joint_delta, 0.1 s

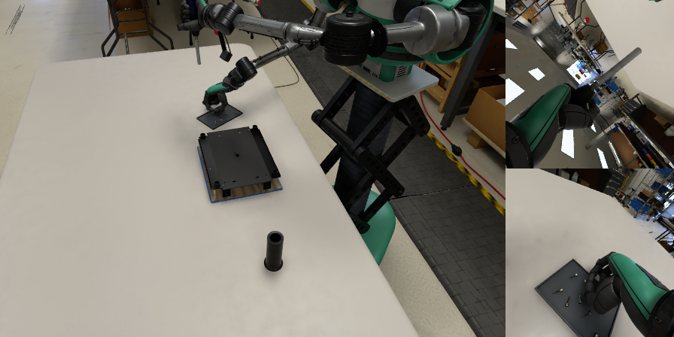R joints -10 31 -8 109 -8 -70 83, 424 -346 8, 19 9 -98, 55 -83 3, 0, tips 18 41 107, 20 53 108, 6 45 62, -10 43 56, -22 42 51. L joints 96 -4 -98 68 -53 5 55, 541 -321 386, 79 -60 -12, 61 78 17, 0, tips 35 -64 103, 20 -38 68, 6 -37 68, -9 -33 64, -22 -31 61. Torso joints 311. Base. Camera 865 750 819, -36 -64 -68, -88 48 1

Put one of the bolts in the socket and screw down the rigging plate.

R498500501504500497499500t501505497i501495497m500500500r500500500l501499500 L487504517500496510488500t500499499i500492492m499491489r500490488l500492488 B500500500
